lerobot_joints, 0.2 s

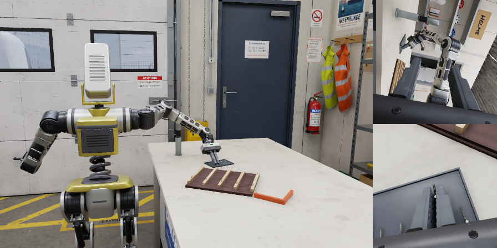R joints 94 22 120 83 26 52 99, 146 -630 779, -69 -16 -70, -22 98 0, 6. L joints 22 29 -10 111 -65 71 36, 399 73 971, 0 -100 0, 0 0 100, 40. Torso joints 307. Base. Camera -1454 -124 1301, 96 -20 -17, -20 -98 0
{"right_j1.pos": 94.3, "right_j2.pos": 22.2, "right_j3.pos": 120.4, "right_j4.pos": 82.7, "right_j5.pos": 25.9, "right_j6.pos": 52.4, "right_j7.pos": 98.9, "right_grip.pos": 6, "left_j1.pos": 21.9, "left_j2.pos": 29.3, "left_j3.pos": -10.4, "left_j4.pos": 110.7, "left_j5.pos": -65.0, "left_j6.pos": 71.5, "left_j7.pos": 35.8, "left_grip.pos": 36, "t1.pos": 307.3, "forward.pos": 0.0, "left.pos": 0.0, "turn_left.pos": 0.0}

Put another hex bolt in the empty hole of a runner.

{"right_j1.pos": 94.2, "right_j2.pos": 22.3, "right_j3.pos": 120.6, "right_j4.pos": 82.7, "right_j5.pos": 26.2, "right_j6.pos": 52.1, "right_j7.pos": 98.8, "right_grip.pos": 0, "left_j1.pos": 20.9, "left_j2.pos": 29.1, "left_j3.pos": -10.4, "left_j4.pos": 110.2, "left_j5.pos": -65.1, "left_j6.pos": 71.7, "left_j7.pos": 34.4, "left_grip.pos": 36, "t1.pos": 315.7, "forward.pos": 0.0, "left.pos": 0.0, "turn_left.pos": 0.0}
